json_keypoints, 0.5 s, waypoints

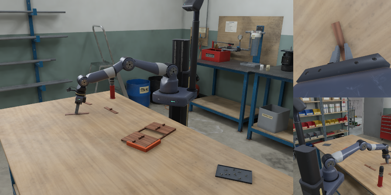R 656 -435 20, 17 -20 -97, -77 -63 0, 17. Base. Camera 1920 819 660, -84 -46 -30, -48 88 0
{"arm": {"points": [636.1, -411.6, 136.5, 670.3, -423.5, 20.6, 641.7, -446.8, 20.4]}, "base": [0.0, 0.0, 0.000]}

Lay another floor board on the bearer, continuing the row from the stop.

{"arm": {"points": [638.6, -406.3, 175.1, 670.1, -417.9, 58.8, 646.8, -439.2, 58.9]}, "base": [-0.1, -0.2, 0.000]}
